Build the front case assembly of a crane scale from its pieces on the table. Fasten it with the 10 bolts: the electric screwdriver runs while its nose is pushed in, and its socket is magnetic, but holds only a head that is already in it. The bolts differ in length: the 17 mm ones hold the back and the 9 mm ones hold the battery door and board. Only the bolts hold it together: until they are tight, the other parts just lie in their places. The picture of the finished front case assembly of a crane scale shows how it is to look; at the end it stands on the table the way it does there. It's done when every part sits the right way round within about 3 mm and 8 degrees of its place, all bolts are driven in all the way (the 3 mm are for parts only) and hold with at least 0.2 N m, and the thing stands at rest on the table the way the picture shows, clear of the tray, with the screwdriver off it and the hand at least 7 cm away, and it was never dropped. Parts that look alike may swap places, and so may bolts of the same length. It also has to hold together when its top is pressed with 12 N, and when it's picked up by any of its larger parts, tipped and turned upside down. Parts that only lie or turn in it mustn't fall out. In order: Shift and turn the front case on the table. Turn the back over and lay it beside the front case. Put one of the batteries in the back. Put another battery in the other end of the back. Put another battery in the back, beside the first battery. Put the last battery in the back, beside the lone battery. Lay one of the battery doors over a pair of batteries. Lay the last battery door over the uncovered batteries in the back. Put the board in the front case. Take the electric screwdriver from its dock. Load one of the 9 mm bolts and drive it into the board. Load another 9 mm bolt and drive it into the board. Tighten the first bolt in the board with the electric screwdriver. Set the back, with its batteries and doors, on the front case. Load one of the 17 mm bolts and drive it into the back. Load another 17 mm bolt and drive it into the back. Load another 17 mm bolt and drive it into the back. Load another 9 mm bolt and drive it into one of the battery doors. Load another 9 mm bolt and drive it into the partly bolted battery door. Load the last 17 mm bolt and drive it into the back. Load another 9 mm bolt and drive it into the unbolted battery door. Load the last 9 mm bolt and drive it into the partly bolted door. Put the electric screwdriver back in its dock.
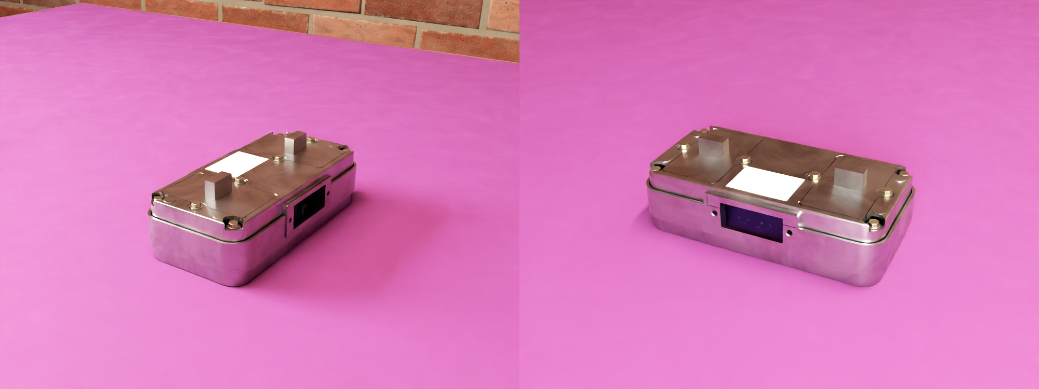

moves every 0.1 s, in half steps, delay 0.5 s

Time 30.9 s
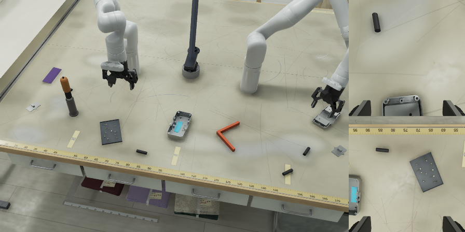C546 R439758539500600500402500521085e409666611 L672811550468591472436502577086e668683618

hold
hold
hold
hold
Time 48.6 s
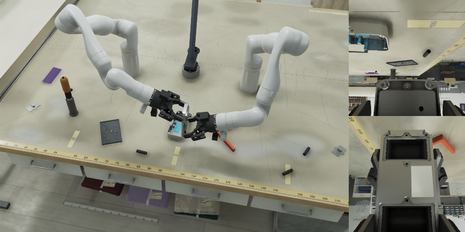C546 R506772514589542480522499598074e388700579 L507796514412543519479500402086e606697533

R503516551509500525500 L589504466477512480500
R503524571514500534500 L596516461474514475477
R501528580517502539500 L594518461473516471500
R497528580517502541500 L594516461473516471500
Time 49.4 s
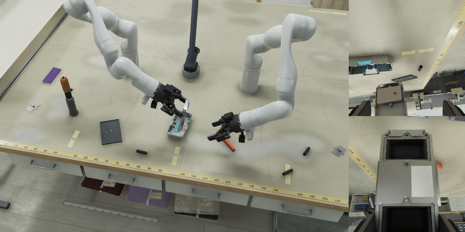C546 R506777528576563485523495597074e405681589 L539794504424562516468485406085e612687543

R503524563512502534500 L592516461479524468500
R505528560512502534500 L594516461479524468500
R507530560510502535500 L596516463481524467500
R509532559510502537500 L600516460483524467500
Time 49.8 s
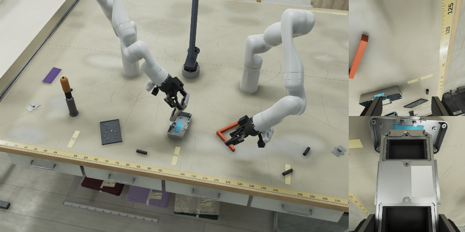C546 R506783544556583492526492596074e426668601 L559797496440579513452477415063e611684546

R510534557510502537500 L595516459485524468500
R512536553510502537500 L591518460487526468500
R514542554510502539500 L588518462487526468500
R520548555511504543500 L584518463489524470500
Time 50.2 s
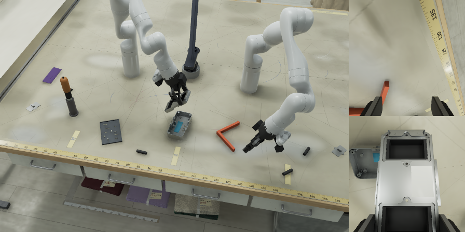C546 R506789557534594498530491595074e442665607 L580801489462592508433479429063e610683547

R525558560512504546500 L571524470492520473500
R532568561511502549500 L553538478493516479500
R531574557510502547500 L532542487497510486500
R525572550507502541500e627590493 L513536495
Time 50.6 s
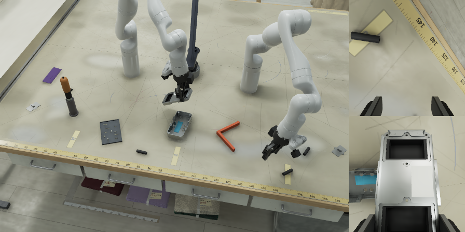C546 R508795567512599504534492594074e454666608 L598803481481598504419487442063e608684545

R516566535506502529500 L502520498
R511560520503500516500 L500508500498500498500
R503548505
R502534500
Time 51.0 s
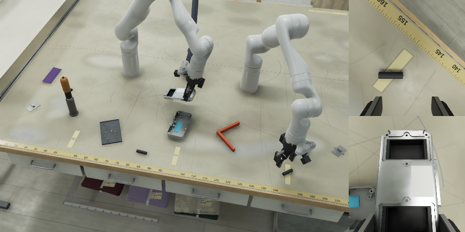C546 R514807580480597512539496592074e478676604 L612809476498600501411499454063e606687542

R502520498
hold
hold
hold
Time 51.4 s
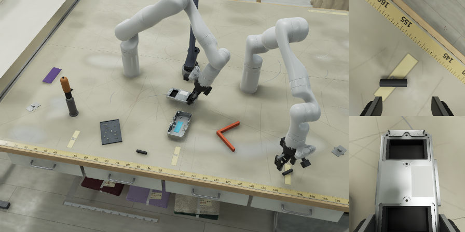C546 R517822586462591516540501592074e500694602 L613813475500600500411500455063e606689540

hold
hold
hold
hold
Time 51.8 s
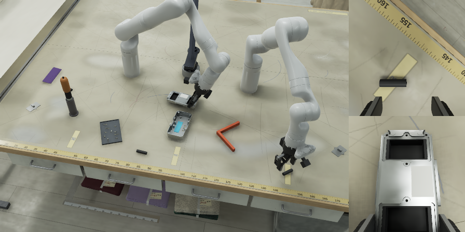C546 R517825586463591516540500592074e500695601 L613813475500600500411500455063e605689540

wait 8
R500502500
R498508502
R498514502
R498512502
R500506500
R500502500
hold
hold
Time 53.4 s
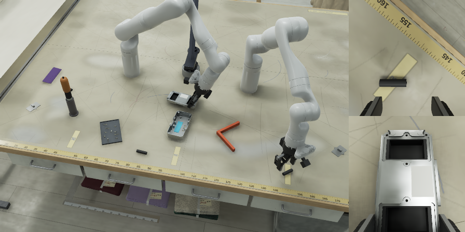C546 R517825586463591516540500592074e500695601 L613813475500600500411500455063e605689540

hold
R500500500500500500514
hold
hold
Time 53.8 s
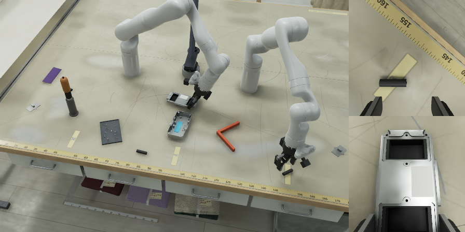C546 R517827586462591516540500592074e501697601 L613813475500600500411500455063e605689540

hold
hold
hold
hold
hold
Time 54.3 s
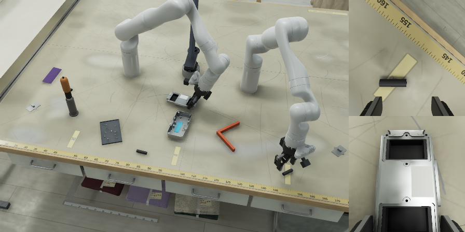C546 R517827586462591516540500592085e501697601 L613813475500600500411500455063e605689540

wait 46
L500502500
L504508501
L511518504
L520528508
L523534511
L523536509
L520538508
L511532504
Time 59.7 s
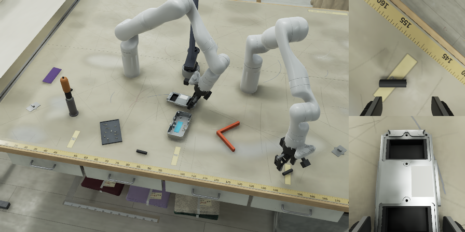C546 R517827586462591516540500592085e501696601 L613814475500600500411500455063e606689540

L504522501
L500510500500500500500
hold
hold
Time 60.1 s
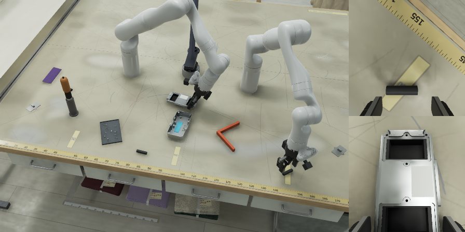C546 R517827586462591516540500592085e501696601 L618820477500600500411500455063e608691538

hold
hold
L500500500500500500482
hold
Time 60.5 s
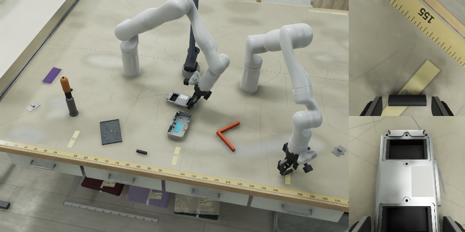C546 R517827586462591516540500592085e501696601 L619826478500600500411500455063e610694536

hold
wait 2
L500500500500500500494
hold
hold
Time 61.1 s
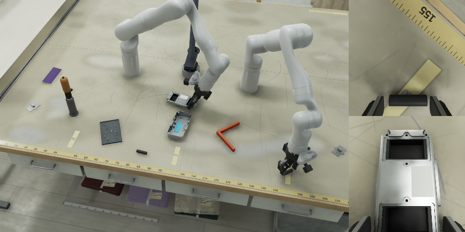C546 R517827586462591516540500592085e501696601 L619826478500600500411500455049e610694536

hold
hold
hold
hold
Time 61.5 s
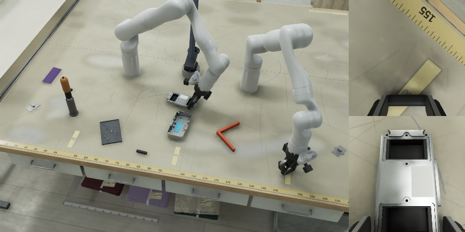C546 R517827586462591516540500592085e501696601 L619826478500600500411500455048e610694536

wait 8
R500494500 L500492500
R500482500 L500480500
R502460498 L495462503500504500500
R499442494500498500500 L487448513500510500500
R487440478503488495500 L466452534500522500500
R468456458508476490500 L447470559500536500500
R454474440509468486500 L432486574502544500500
R453486436511462483477 L428488573500548500500
R453492436509462486500 L426492573500550500500
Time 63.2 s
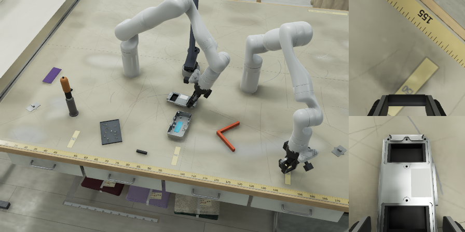C546 R517823586462591516540500592085e500694602 L619822478500600500410500456048e609692538

R453496435507464486500 L425500578500550500500
R455494434507462486500 L427498579500548500500
R454492432507462486500 L430496581502548500500
R457492434505462487500 L429494579502550502500
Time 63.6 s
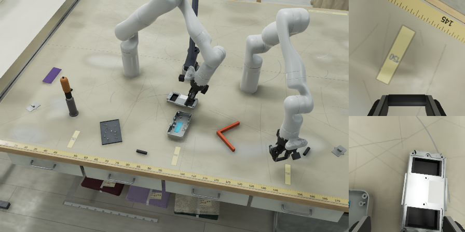C546 R511813578466593514525495597085e490687599 L609814489500600500402500478048e606682547

R454492432505464487500 L427496579500550502500
R455494434505464487500 L429496577500550500500
R455494434504464489500e450502476 L425496580500550500500
R459494435504464489500 L427496579500548500500
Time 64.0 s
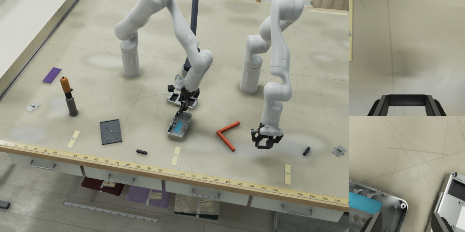C546 R501812564473595511496487599062e477684592 L593814505500600500401500515048e601674556

R459492433501464487500 L431496577500548500500
R454492432501464487500 L431496577500550500500
R457492436502464489500 L427496577500550502500
R458494438500464490500 L425498578502550502500
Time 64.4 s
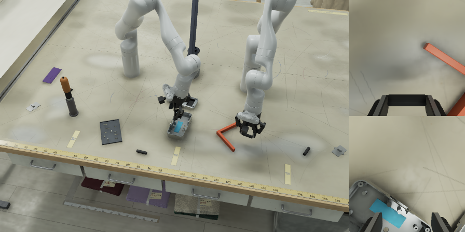C546 R492810549479597509467485593062e464684585 L577813522500600500413500550048e596669564

R456496440500462490500 L424498576502550500500
R456494440500462490500 L427498577500550500500e466500512
R458494440500464490500 L427496577500548500500
R461496441498464490500 L427496577500548502500
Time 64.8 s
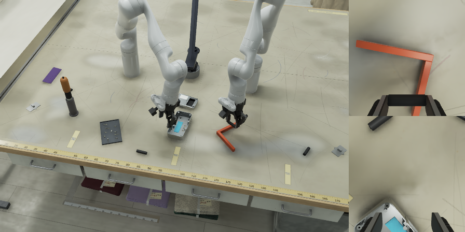C546 R483808535486599506441487580062e453685580 L561812538500600499437501578048e589665570

R461498441498464490500 L427498579502550500500
R466510446496468493500 L428498581502550500500
R467526452497474495500 L427494579500548500500
R483534471499482496500 L430498575500546502500
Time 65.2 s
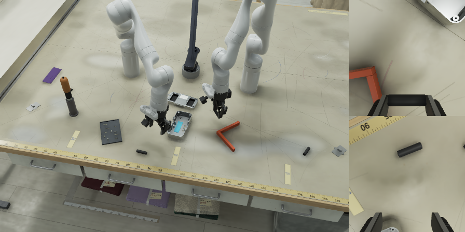C546 R473807520493600503418492557062e439690574 L543811556500600499475501597048e580664575

R493528487 L435508569500544502500
R502518500 L452526551500532500500
L471538529500518500500
L490542510500508502500
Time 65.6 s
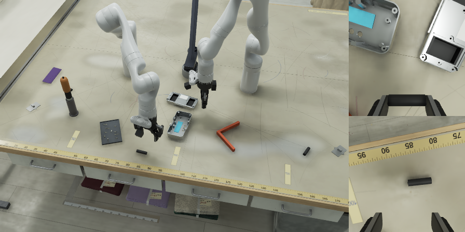C546 R466807509498600501407498538062e431694570 L529811571501600500507500600048e572665576

L497534503
L500520500
hold
hold
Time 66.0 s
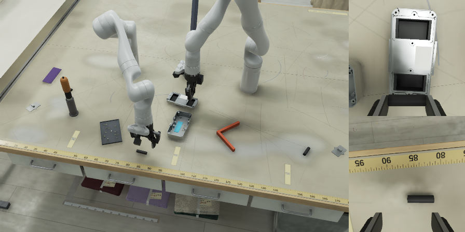C546 R464813505500600501405500530062e429699567 L516812585500600499537500593048e561668578

hold
L500500500
hold
hold
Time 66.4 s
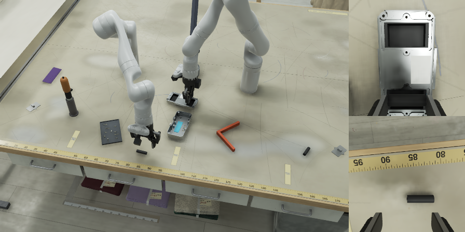C546 R464813505500600500405499530062e429699567 L514820587500600500541500591048e553672576

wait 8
L500500500502500498500
L500500500505500497500
L502502500509500496500
L502504500515500493500
L502506498517500492500
L500508498
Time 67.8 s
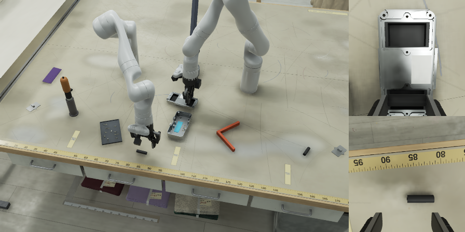C546 R464813505500600500405499530062e429699567 L514820587500600500541500591048e553672576

L499510496502500500500
L497508497491500504500
L500506498485500505500
L500504502485500507500
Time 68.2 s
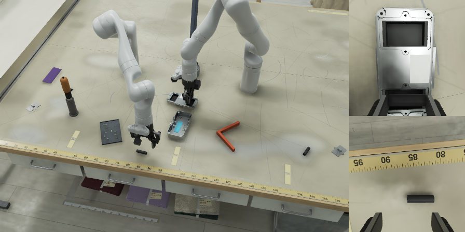C546 R464813505500600500405499530062e429699567 L514820587503600507540492591048e554675570

L502504502489500506500
L500502502493500504500
hold
hold
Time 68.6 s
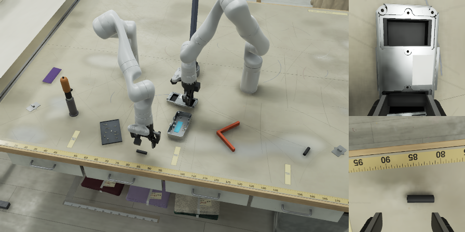C546 R464813505500600500405499530062e429699567 L514822586503600505540494591048e552676570

hold
hold
hold
hold
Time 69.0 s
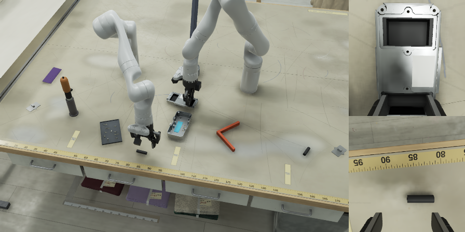C546 R464813505500600500405499530062e429699567 L514823586500600500540500591048e551674576

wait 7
L500500500500500500514
L500500500500500500506
hold
hold
hold
hold
hold
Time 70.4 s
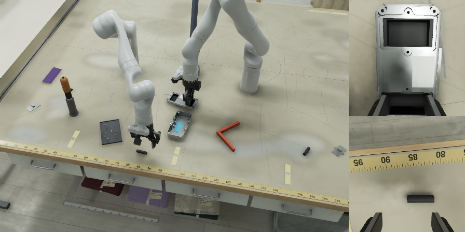C546 R464813505500600500405499530062e429699567 L514823586500600499540500591048e551674576

hold
hold
hold
hold
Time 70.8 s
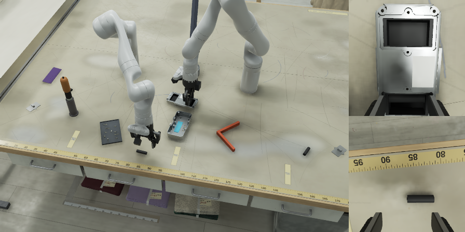C546 R464813505500600500405499530062e429699567 L514823586500600499540500591054e551674576

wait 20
R498502498
R494510499
R486520503
R479530507
R475536508500500498500
R479540507
R483538506
R491530504
R494520501
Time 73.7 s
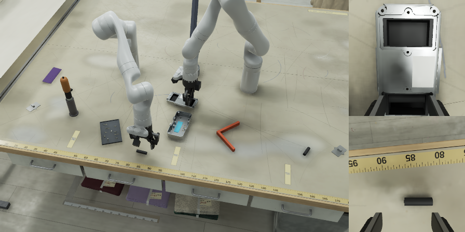C546 R462816506499600500405499530062e428699566 L514823586500600499540500591054e551674576

hold
R500502500
hold
hold
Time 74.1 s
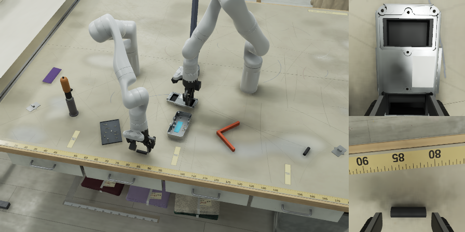C546 R457824507500600500405500530062e425702565 L514823586500600499540500591054e551674576

hold
R502498500500500500482
hold
hold
hold
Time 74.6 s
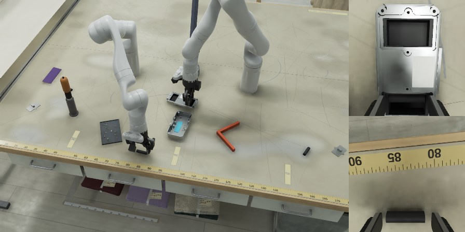C546 R457826507500600500405500530062e424703564 L514823586500600499540500591054e551674576

R498502500
hold
R498502500500500500494
hold
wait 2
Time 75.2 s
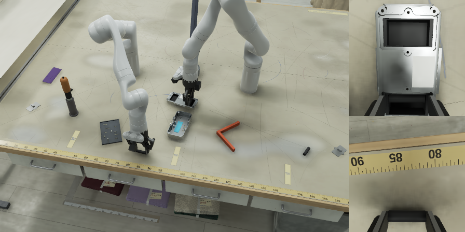C546 R457826507500600500405500530048e424703564 L514823586500600499540500591054e551674576

hold
hold
hold
hold
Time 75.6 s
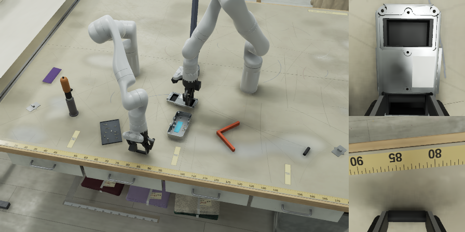C546 R457826507501600500405501530048e424703564 L514823586500600499540500591054e551674576

R500502500
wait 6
R500500500 L500498500
R500492500 L502488500
R502478502 L502474498
R507456505500496500500 L507452494
R512444516500492500500 L513438487500502500508
R520454543500480500500 L534448460500504500500
R529470567500468500500 L555470435502504500500
R535486585500460500500 L569484423502504500500
R536490590500458500500 L573486421502504500500
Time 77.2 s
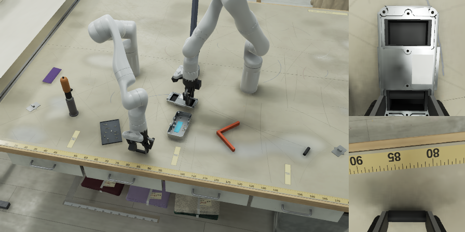C546 R457824507500600500405500530048e424702565 L515820586500600499540501591054e553672577

R537494592502458500500 L575490422502504498500
R539494592502456500500e511464532 L573490423500506498500
R538492590502456500500 L573492423500506500500
R539490592502458500500 L575492422500504500500
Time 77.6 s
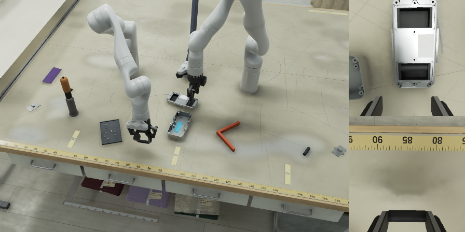C546 R461815516500600500401500516048e424693571 L522810578500600499543501590062e569666576

R537492592500458500500 L578494424500504498500
R539494592500456500500 L578494426500504498500
R539494594502456500500 L580494427500504500500
R539494594502456500500 L583494431500504500500e567510487
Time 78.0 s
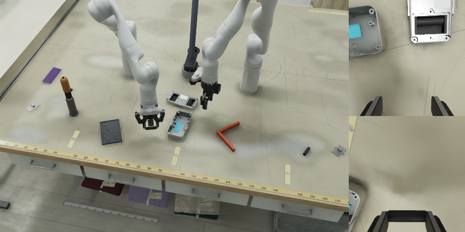C546 R469813535500600500401500484048e425685579 L537807562500600500546500589062e585665573

R537496594502458500500 L586496434500504498500
R537498592500458500500 L588496436500504498500
R535496593500458500500 L591496437500504500500
R537496592500456500500 L592498443500506500500
